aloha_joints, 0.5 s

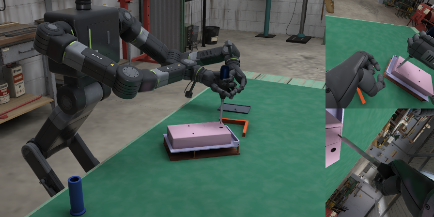R joints 66 -8 -83 68 -16 -82 -3, 613 69 225, 70 -70 -13, 68 71 -15, 0, tips 16 44 122, 23 53 124, 6 52 123, -10 37 75, -23 36 73. L joints 36 35 -9 76 82 -77 15, 544 258 172, -20 -77 -61, -98 13 16, 2, tips 17 -34 106, 18 -60 108, 7 -43 74, -10 -40 66, -21 -39 59. Torso joints 312. Base. Camera 1081 -1256 719, -46 81 -37, 87 49 -1
[0.627, 0.620, -0.160, 1.318, 1.432, -1.345, 0.268, 0.02, 0.017, -0.034, 0.106, 0.018, -0.060, 0.108, 0.007, -0.043, 0.074, -0.010, -0.040, 0.066, -0.021, -0.039, 0.059, 1.150, -0.139, -1.456, 1.187, -0.280, -1.435, -0.059, 0.00, 0.016, 0.044, 0.122, 0.023, 0.053, 0.124, 0.006, 0.052, 0.123, -0.010, 0.037, 0.075, -0.023, 0.036, 0.073, 0.312, 0.000, 0.000, 0.000]

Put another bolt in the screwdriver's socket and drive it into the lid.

[0.629, 0.619, -0.160, 1.316, 1.432, -1.345, 0.267, 0.03, 0.017, -0.033, 0.106, 0.018, -0.060, 0.108, 0.007, -0.043, 0.074, -0.010, -0.040, 0.066, -0.021, -0.039, 0.059, 1.152, -0.139, -1.451, 1.175, -0.275, -1.422, -0.059, 0.00, 0.016, 0.046, 0.121, 0.023, 0.050, 0.123, 0.006, 0.052, 0.123, -0.010, 0.040, 0.065, -0.021, 0.039, 0.059, 0.312, 0.000, 0.000, 0.000]
